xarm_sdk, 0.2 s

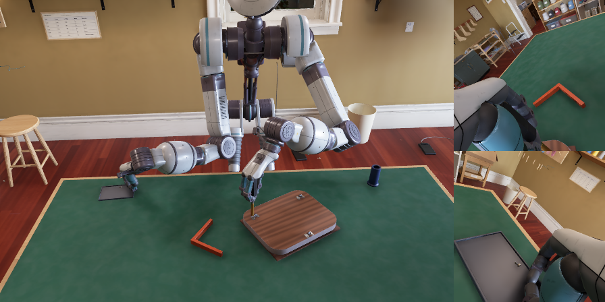R 436 -570 763, -6 -7 -100, -83 -55 9, 0, tips 25 47 133, 28 68 136, 9 55 79. L 698 -47 919, 3 -3 -100, -77 64 -4, 23, tips 23 -38 153, 34 -81 154, 9 -81 154. Base. Camera 1793 -144 1795, -85 0 -53, 2 100 -3
right.set_servo_cartesian([436.4, -570.1, 762.7, 175.0, -1.3, -56.2])
right.set_gripper_position(0)
right.move_thumb(24.6, 47.4, 133.0)
right.move_index(27.7, 67.8, 135.7)
right.move_middle(8.7, 55.5, 78.6)
left.set_servo_cartesian([698.0, -46.7, 918.7, -177.6, -0.1, -129.5])
left.set_gripper_position(161)
left.move_thumb(23.1, -38.1, 152.9)
left.move_index(33.9, -81.1, 154.3)
left.move_middle(8.8, -81.0, 154.0)
base.move(0.0, 0.0, 0.0)

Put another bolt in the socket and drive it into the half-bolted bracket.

right.set_servo_cartesian([435.4, -569.9, 762.7, 174.9, -1.2, -56.1])
right.set_gripper_position(2)
right.move_thumb(26.2, 51.4, 131.7)
right.move_index(28.4, 63.3, 132.6)
right.move_middle(8.7, 55.2, 78.8)
left.set_servo_cartesian([698.0, -47.0, 919.7, -177.6, -0.1, -129.5])
left.set_gripper_position(53)
left.move_thumb(25.1, -64.1, 143.9)
left.move_index(31.9, -67.7, 150.3)
left.move_middle(8.2, -69.5, 150.0)
base.move(0.0, -0.1, 0.0)
